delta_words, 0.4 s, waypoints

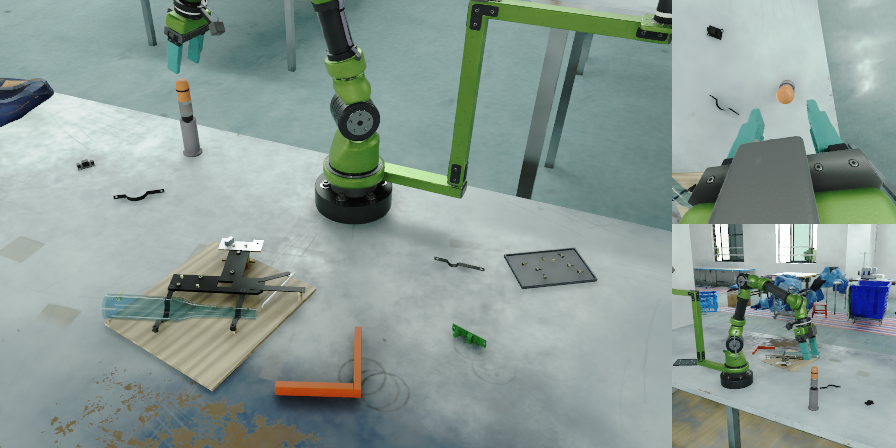R -344 544 1345, -26 95 15, 48 0 88, 58. Camera 787, 0 60 80, 100 0 0

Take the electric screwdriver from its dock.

R left 7 down 70 away 7 tipaway 0 close 3
